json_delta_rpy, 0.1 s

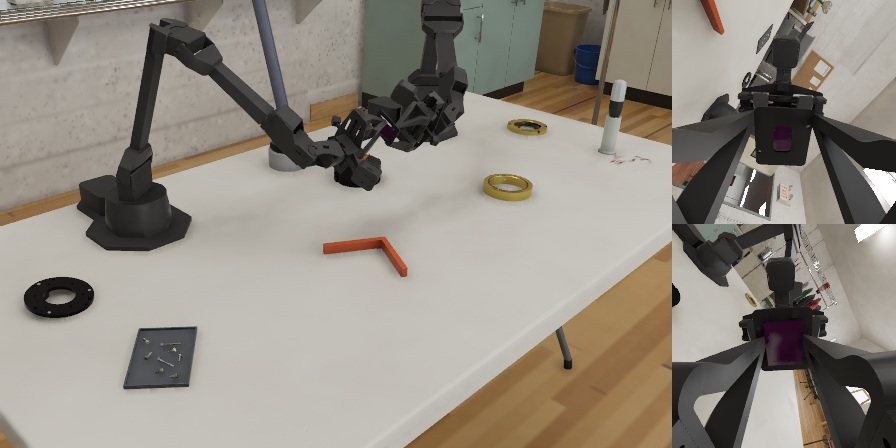R 369 -64 207, 1 100 2, 49 -2 87, 32. L 386 -40 198, 1 -100 -1, 50 -1 87, 51. Camera 1310 -1138 703, -63 63 -45, 70 71 2

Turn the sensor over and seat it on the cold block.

{"right": {"grip": 0.43}, "left": {"rotation": {"roll": -0.1, "pitch": 0.1, "yaw": 0.1}, "grip": 0.99}}
